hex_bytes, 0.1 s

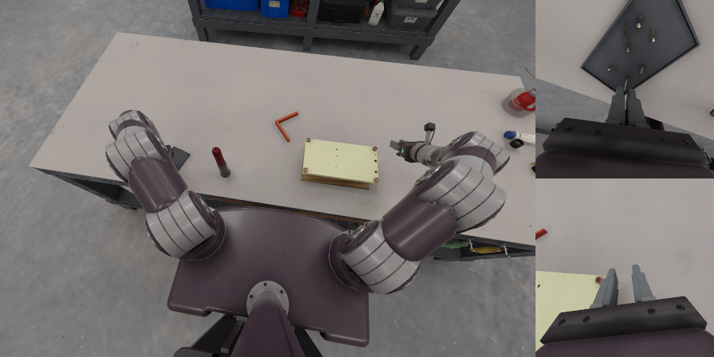R 531 768 487, -7 71 71, 100 1 8, 28. L -440 882 424, 4 96 -26, 99 0 14, 8. Base. Camera 921, 0 92 40, 100 0 0

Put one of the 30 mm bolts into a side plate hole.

800800800800800800B5080180080B800800800E5F800800800
